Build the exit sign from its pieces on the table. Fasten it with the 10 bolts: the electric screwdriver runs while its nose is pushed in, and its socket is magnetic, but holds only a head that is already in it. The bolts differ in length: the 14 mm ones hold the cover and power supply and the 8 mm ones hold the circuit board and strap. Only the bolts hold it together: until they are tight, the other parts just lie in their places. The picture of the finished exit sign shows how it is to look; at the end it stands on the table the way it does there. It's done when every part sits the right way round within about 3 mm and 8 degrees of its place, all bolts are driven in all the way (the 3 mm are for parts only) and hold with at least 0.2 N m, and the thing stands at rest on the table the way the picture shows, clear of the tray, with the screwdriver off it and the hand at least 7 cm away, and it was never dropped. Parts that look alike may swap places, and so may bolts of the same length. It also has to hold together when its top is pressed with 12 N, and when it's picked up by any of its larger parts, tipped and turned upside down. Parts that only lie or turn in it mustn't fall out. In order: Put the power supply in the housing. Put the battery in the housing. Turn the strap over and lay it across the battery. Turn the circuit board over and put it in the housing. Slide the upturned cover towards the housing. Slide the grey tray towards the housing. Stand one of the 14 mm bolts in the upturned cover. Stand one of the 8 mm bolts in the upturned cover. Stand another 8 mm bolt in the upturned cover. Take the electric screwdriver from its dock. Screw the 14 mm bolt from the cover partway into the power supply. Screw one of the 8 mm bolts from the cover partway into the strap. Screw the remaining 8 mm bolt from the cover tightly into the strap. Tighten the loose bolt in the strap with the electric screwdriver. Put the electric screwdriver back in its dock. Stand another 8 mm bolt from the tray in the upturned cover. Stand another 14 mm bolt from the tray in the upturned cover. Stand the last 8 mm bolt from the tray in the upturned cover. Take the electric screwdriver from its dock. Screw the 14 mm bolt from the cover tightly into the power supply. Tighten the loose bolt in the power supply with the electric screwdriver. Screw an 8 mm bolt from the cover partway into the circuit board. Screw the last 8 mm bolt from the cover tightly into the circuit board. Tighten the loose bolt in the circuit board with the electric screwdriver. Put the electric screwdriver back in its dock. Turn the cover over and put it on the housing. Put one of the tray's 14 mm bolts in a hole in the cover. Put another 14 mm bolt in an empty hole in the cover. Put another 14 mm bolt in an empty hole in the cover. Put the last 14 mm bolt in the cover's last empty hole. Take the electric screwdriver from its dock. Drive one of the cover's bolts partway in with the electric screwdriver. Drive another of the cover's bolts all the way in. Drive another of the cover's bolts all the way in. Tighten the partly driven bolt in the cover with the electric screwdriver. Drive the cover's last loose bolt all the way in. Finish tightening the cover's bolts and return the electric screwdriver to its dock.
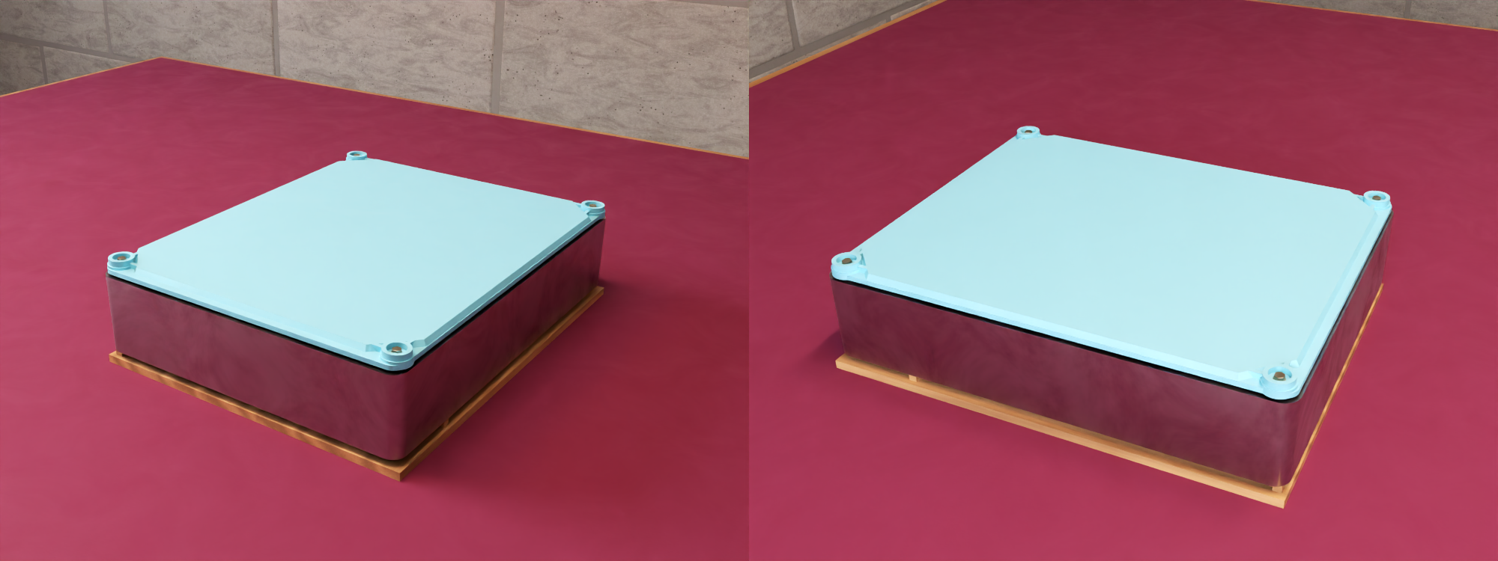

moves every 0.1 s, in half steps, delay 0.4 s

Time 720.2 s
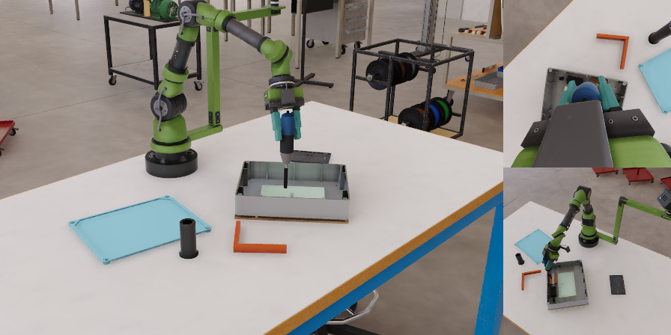C523 R531647633511588455403499475041e465576705

hold
hold
hold
hold
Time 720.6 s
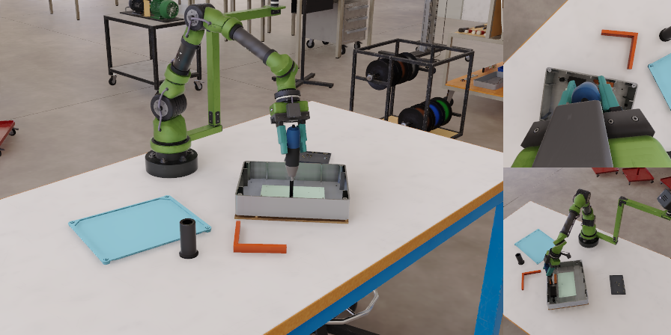C523 R532655633511588454403499474041e467578704

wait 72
R500500502
R501506504
R499514506
R498518507
R498516507
hold
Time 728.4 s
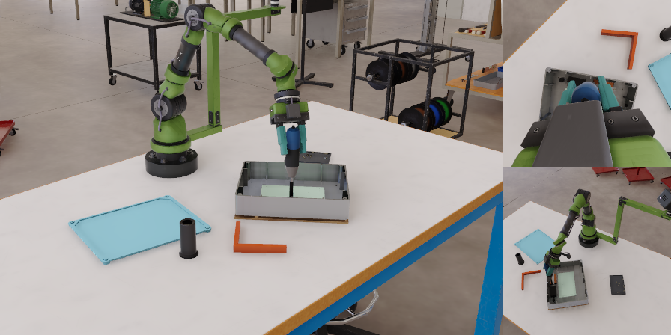C523 R532655633511588454403499474041e468578704

hold
hold
R500498502
hold
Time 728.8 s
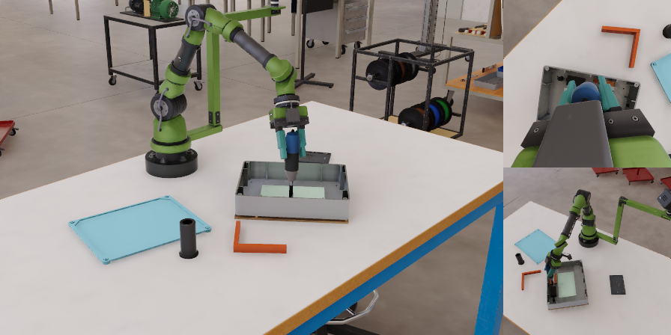C523 R532659635511588454403499474041e468578704

hold
R500498500
R501502498
R501508498
R501510498
R500508500
R500506500
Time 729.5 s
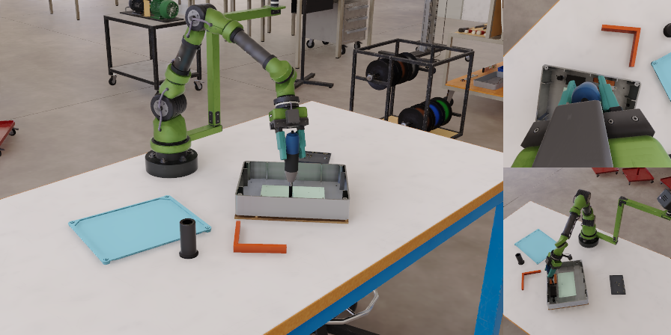C523 R532659635511588454403499474041e468578704

R498510500
R498512500
R498512500
R498512500
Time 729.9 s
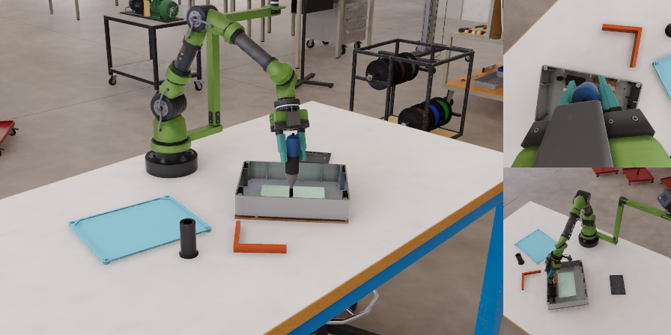C523 R532661635511588454403499474041e469578704

R498512500
R496512501
R496512501
R496512501
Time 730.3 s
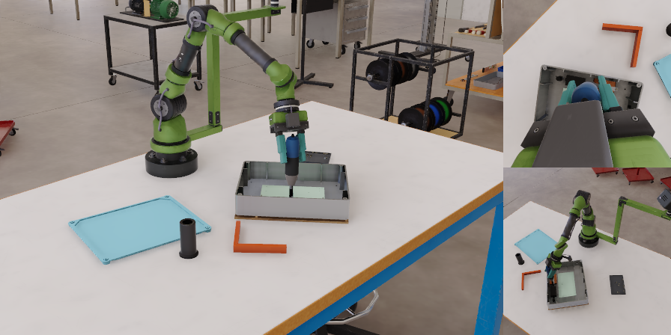C523 R532662635511588454404499474041e469578704

hold
hold
hold
hold
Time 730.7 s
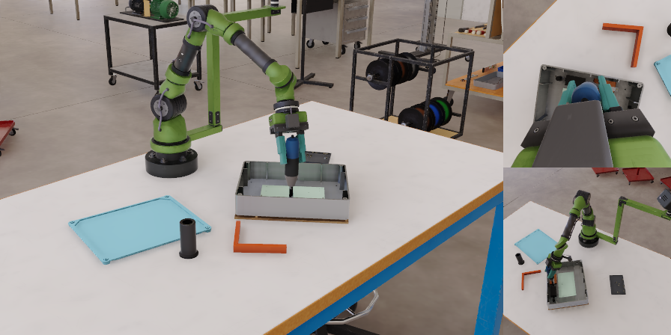C523 R532662635512588454403499474041e469578704

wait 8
R498510500
R498506500
R498500500
R500494500
R500488500
R500478500
R500470500
R500474500
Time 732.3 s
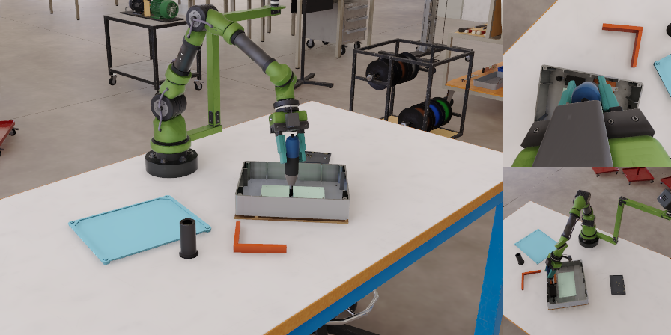C523 R532661635512588454403499474041e469578704

R500482500
hold
hold
hold
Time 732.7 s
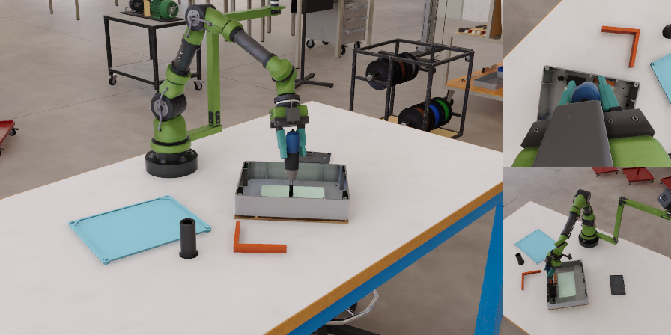C523 R532657635511588455403499474041e468578704

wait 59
R500492500
R498480499
R497462497
R494440499
R480436501
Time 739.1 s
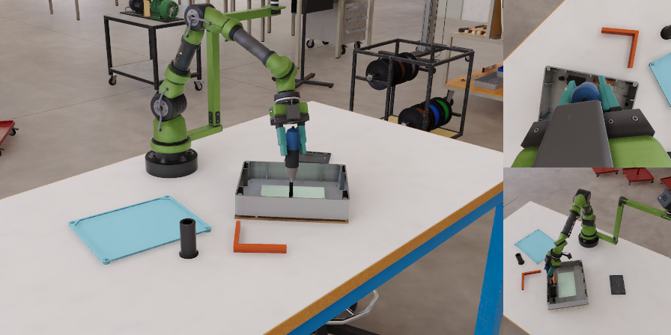C523 R532656634511588454403499474041e467577705

R445462503
R417492503
R409508505
R419518505
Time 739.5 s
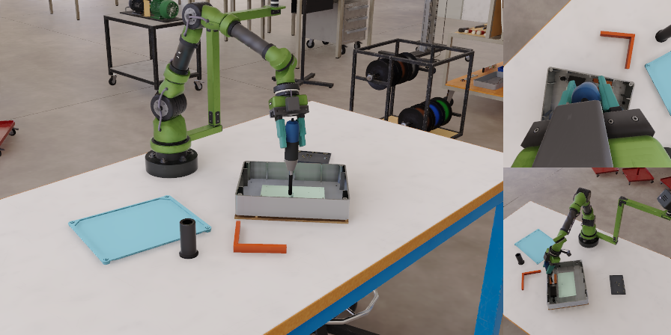C523 R531646634511588454403499474041e463575706

R448534508
R477546508
R493542504
R497530503
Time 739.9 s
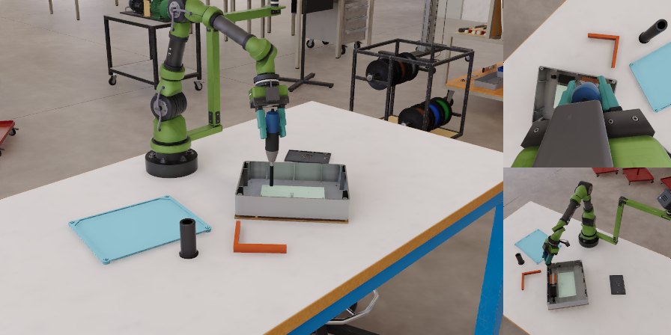C523 R514645635511588454403499474041e451572712

hold
R500502500
hold
hold
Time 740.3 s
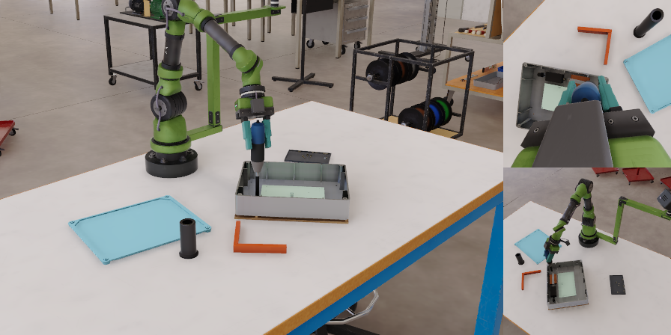C523 R509654636511588454403499474041e451572712

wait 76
R500500502
R500506502
R500510502
R499512502
R499512502
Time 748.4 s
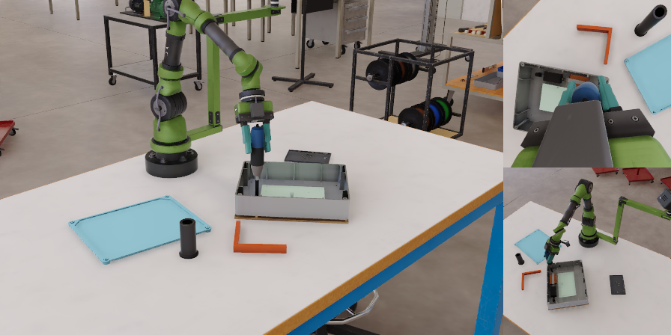C523 R509655636511588454403499474041e451572711

R499510502
R499506502
hold
hold
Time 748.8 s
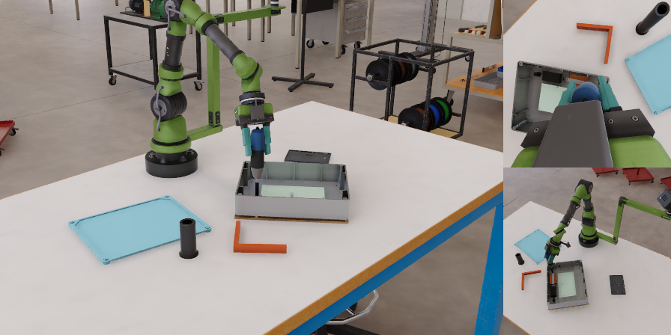C523 R508658637511588454403499474041e452572711

hold
hold
hold
hold
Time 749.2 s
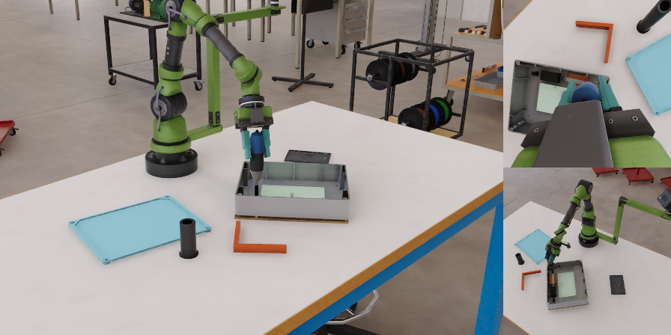C523 R508659637511588454403499474041e452572711

R500500500
R500504500
R500508500
R501510498
R501508498
R498510500
R498512500500500500500
R498512500
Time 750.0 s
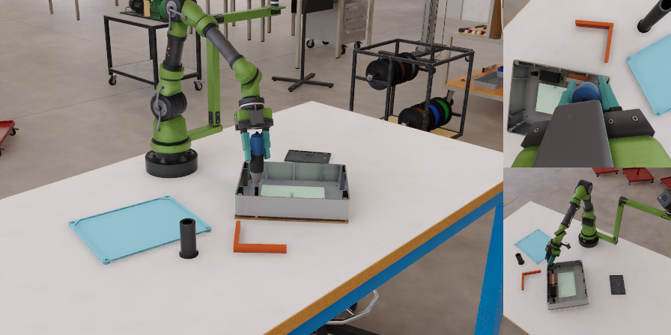C523 R508661637511588454403499474041e453572710

R498512500
R496512501
R495512503
hold
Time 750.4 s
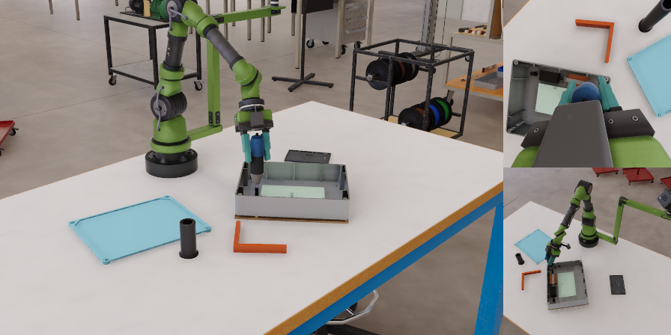C523 R508662636512588455403499474041e453572710

hold
hold
hold
hold
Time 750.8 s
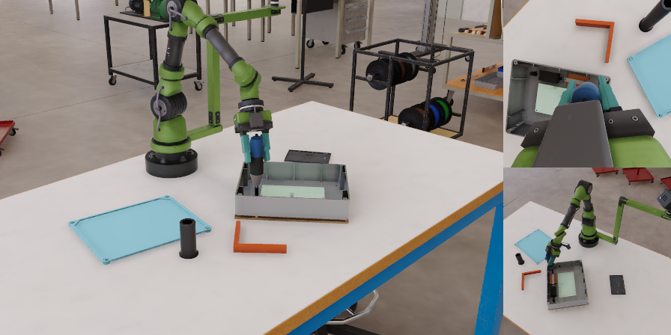C523 R508662637512588454403500474041e453572710

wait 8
R496510501
R498506500
R500500500
R500492500
R498486500
R498480500
R498476500
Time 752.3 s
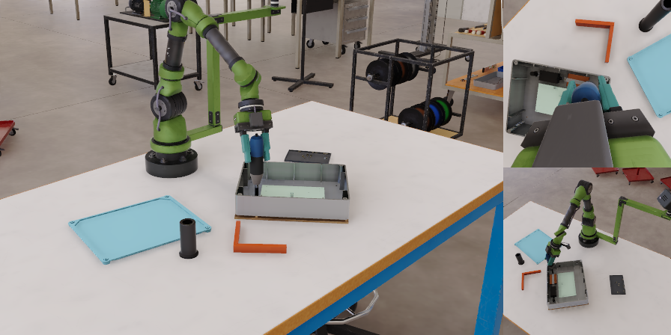C523 R508661637512588455403499474041e453572710

R502478500
R502484500
R502490501
hold
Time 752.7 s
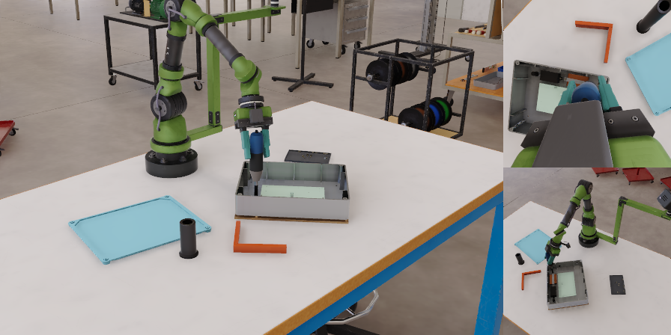C523 R508658637511589455403499474041e452572711

hold
hold
hold
hold
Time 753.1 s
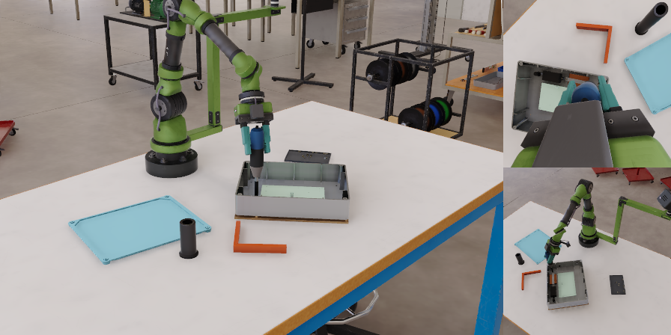C523 R508656637511588455403499474041e451572711

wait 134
R500494500
R500480500
R500460498
R496438491500496500500
R486432477500488500500
R466456451500474500500
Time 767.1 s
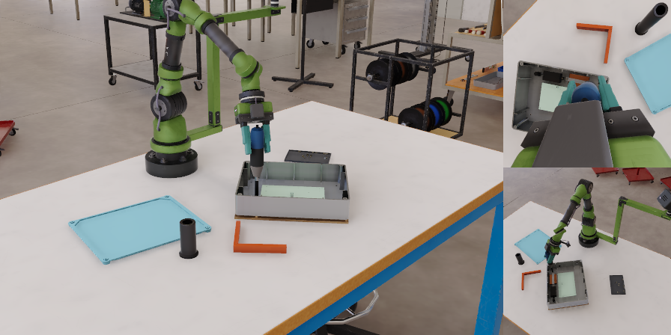C523 R508654637511588455403499474041e451572712

R446482429500464500500
R439492418500458500500
R441490415498456500500
R441486417498458500500
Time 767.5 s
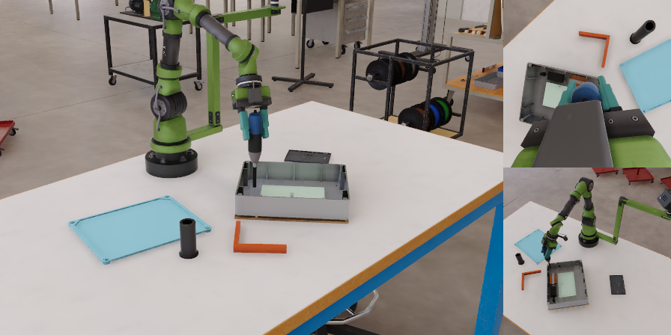C523 R505643631515589456406499465041e447571713

R440484420498458500500
R438486422498456500500
R439490424498456500500
R439492424498456500500
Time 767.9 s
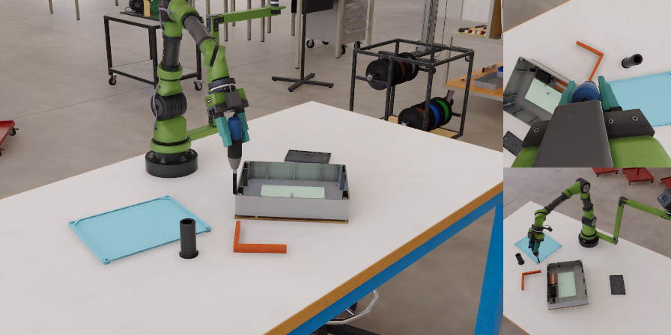C523 R492641613528589464421499438041e449573705

R441496426498458500500
R446502431498460500500
R453514441498468500500
R471536464498480500500
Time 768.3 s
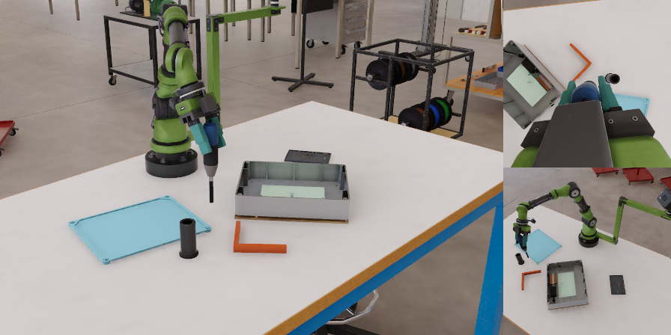C523 R478639596538589474445499416041e449578688

R488552484498492500500
R501554496
R502554501
R501556504
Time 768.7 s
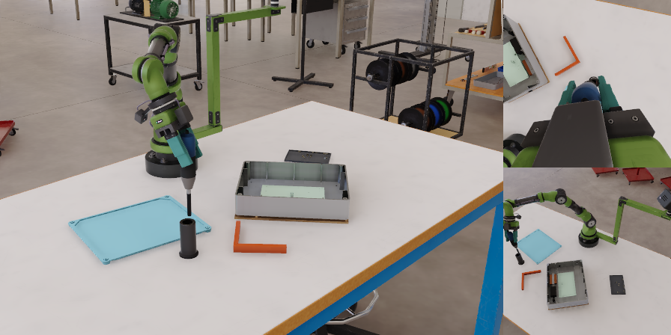C523 R468644584543589484466499406041e445588671

R499554502
R496544501
R498530499
R498514499
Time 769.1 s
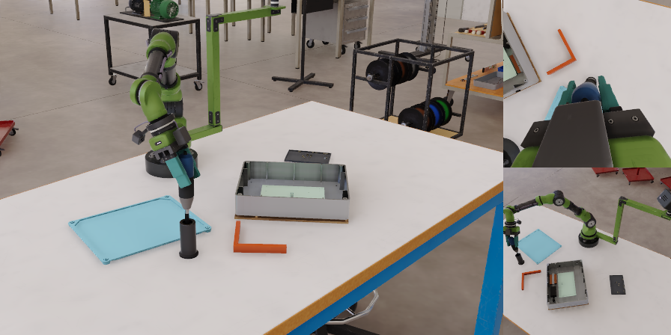C523 R469656584543589484467499406041e445590670

R498508500
hold
hold
hold
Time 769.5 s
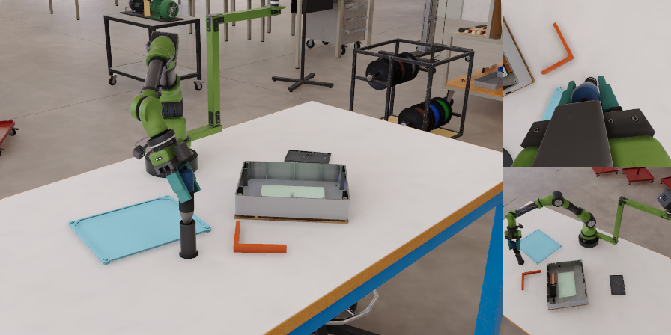C523 R468663584543589483467498406041e445591668

hold
R499500502
R498504500
R498506500
R499508502
R500498500500500500500
R499496502
hold
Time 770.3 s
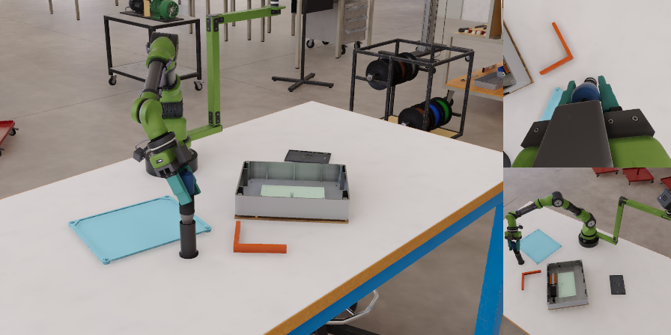C523 R468664583543589483467498406041e445591668

hold
R498498500502500501500
hold
hold
R499498502500500500520
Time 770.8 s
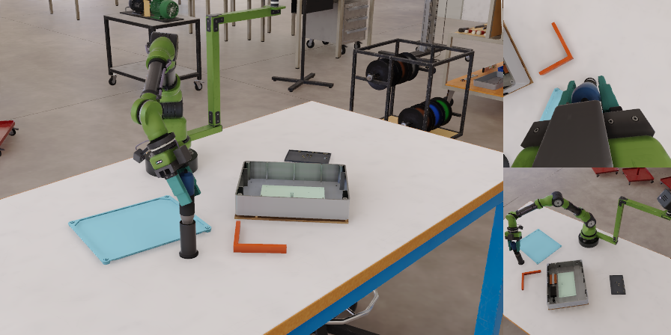C523 R468664584544588482467498406041e445591668

R499500502502500501500
R499500502502500501500
hold
hold
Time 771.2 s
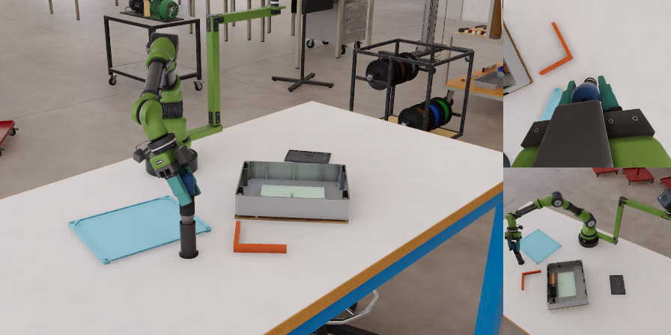C523 R468664583543588483467498406041e445591668

hold
hold
hold
hold
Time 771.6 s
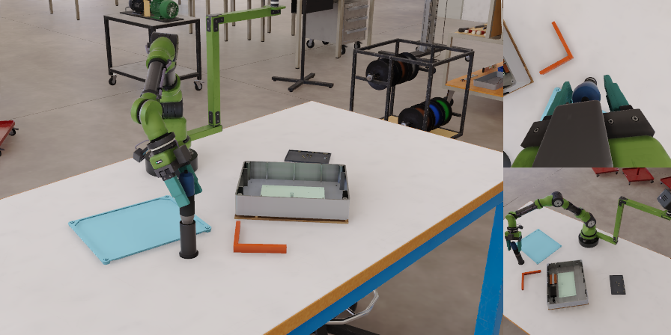C523 R468664584543589484467498406061e445591668

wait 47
R498498500500500500508
R492486502
R484468504
R473446508
R464428511500500500460
R465418510500500500460
R473418508500500500460
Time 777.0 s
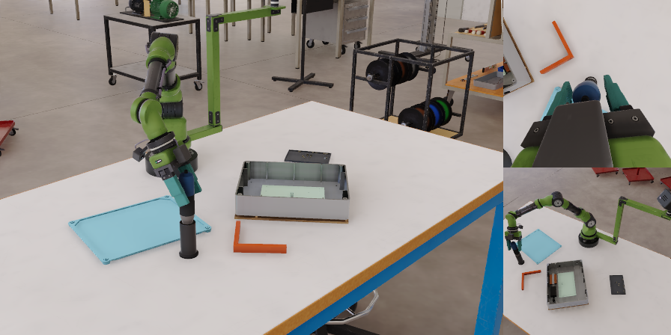C523 R467662584543589484467499406064e445590669

R490428509500500500460
R509444510502500501470
R542466523502498501500
R570486537503498503500
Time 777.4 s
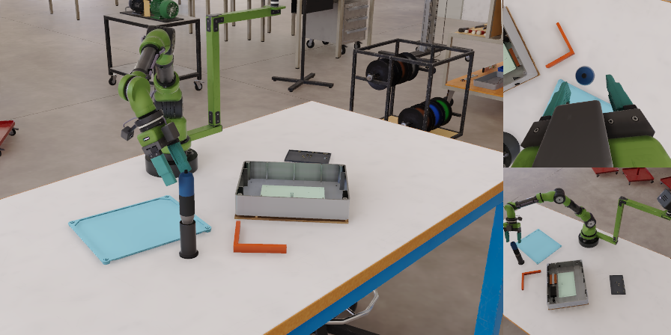C523 R460646586543589483467498406055e442587673

R585496547503498503500
R588500551503496503500
R593502552503496503500
R594502549503498505500
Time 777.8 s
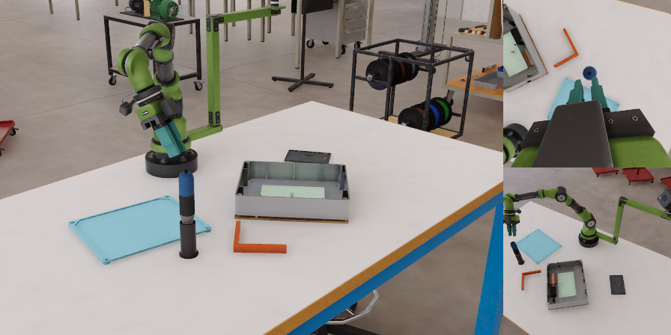C523 R465636590542589485467499405018e444583678

R595500551503498505500
R595498553503498503500
R593500554503496503500
R591502554503496503500
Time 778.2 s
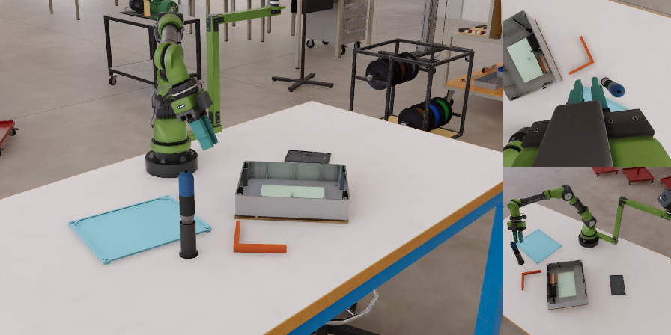C523 R485636601540591487469500405018e450580686

R584502558503498503500
R579500563503498503500
R574498567503498503500
R571498572500498502500
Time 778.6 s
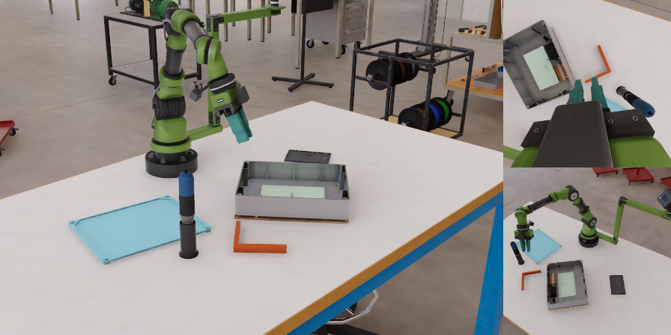C523 R505636612537592490471501404018e456578691

R564500579500498502500
R558502587500496502500
R554502590
R553500592498498500500
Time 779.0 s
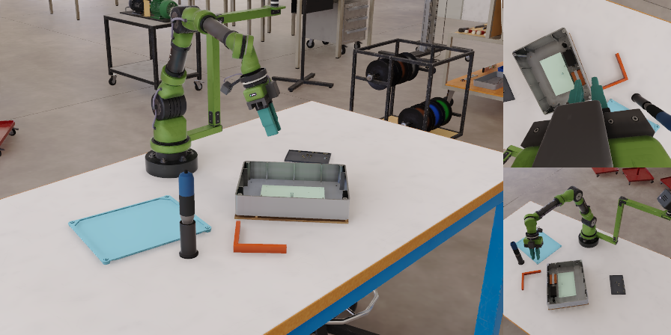C523 R522636626534594492472502404018e459577696

R553500594498498500500
R553500594
R553498592500498502500
R550498589
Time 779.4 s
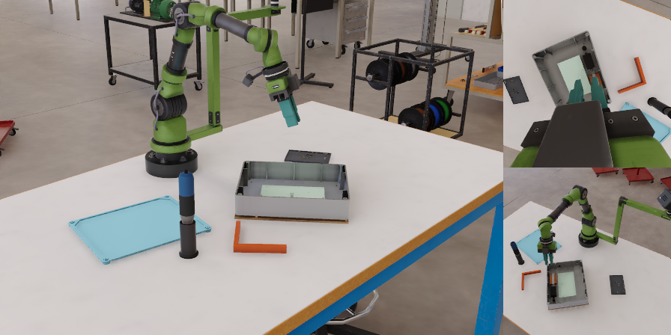C523 R535636645534594492474501403018e459575704

R544500590500496500500
R536500592
R529498596500498498500
R524496599500498498500
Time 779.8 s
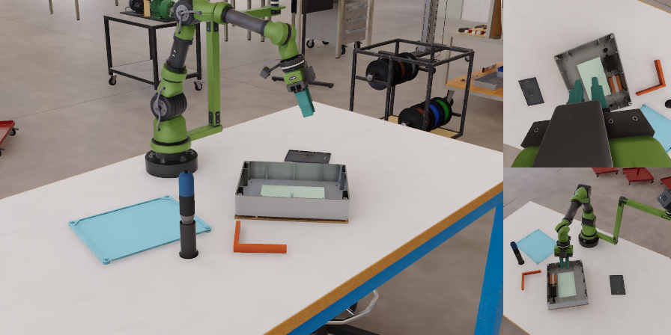C523 R547636665533594492475500403018e460574709

R514496603499496496500
R505498606
R499502607499498496500
R496504606499498496500
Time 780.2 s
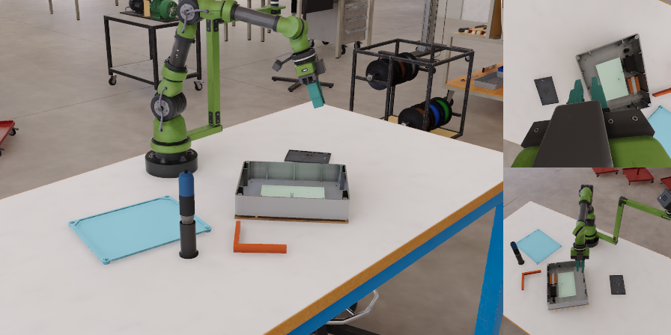C523 R554636686534594492477499403018e460574713

R496502606501496496500
R499500607501496496500
R499508607499498496500
R498520605499498496500
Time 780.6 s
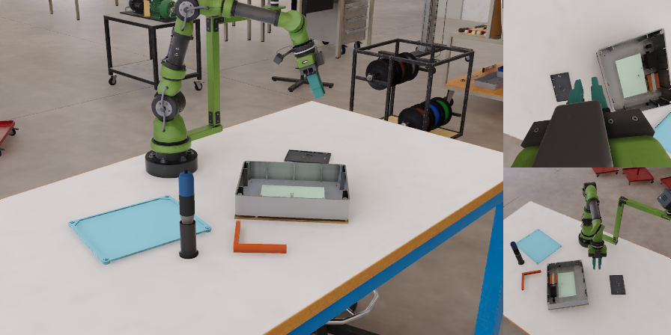C523 R555636709537593491479499402018e457572718

R499544589
R500564570501498498500
R497584546
R494596526500498498500
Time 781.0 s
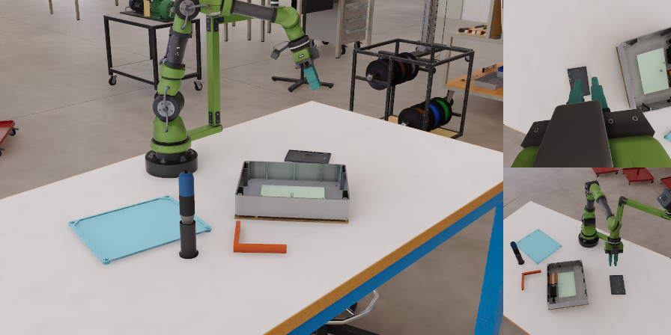C523 R555637732540591492481499402018e457572722

R498602509
R504604499
R505604495
R501604496
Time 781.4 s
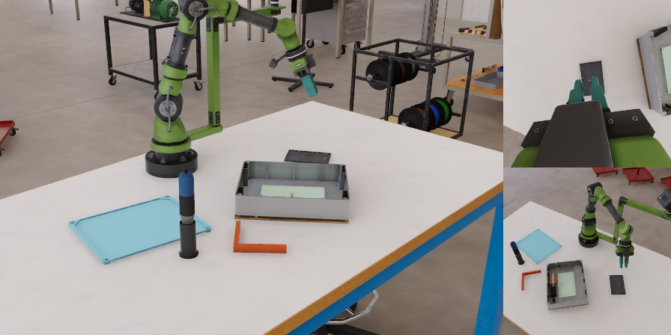C523 R554652745541591492482500402018e463574724

R499596496
R500582498e547526509
R500562500
R500540500e525516502
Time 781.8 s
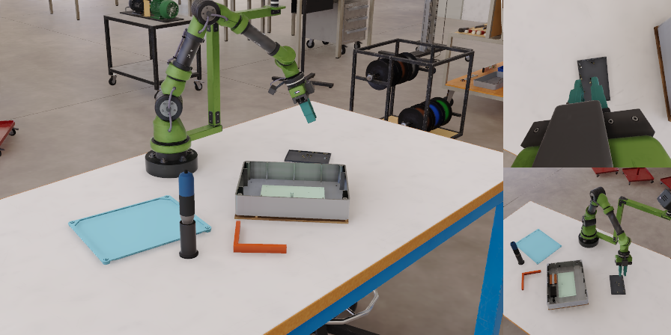C523 R555675746542591492483500402018e473579727

R500520500
hold
hold
hold
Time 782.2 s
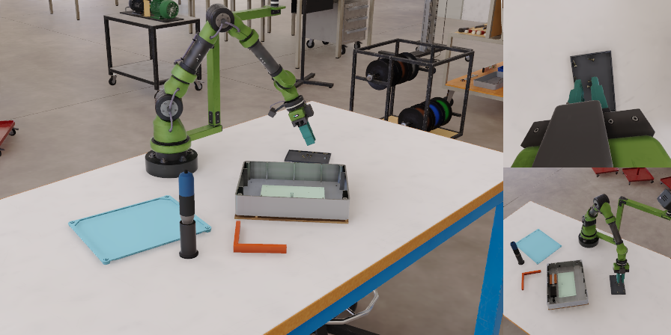C523 R555691745541591492483500401018e482583729

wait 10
R500502500
R498510500
R496520499
R498522499e514510499
R500520498
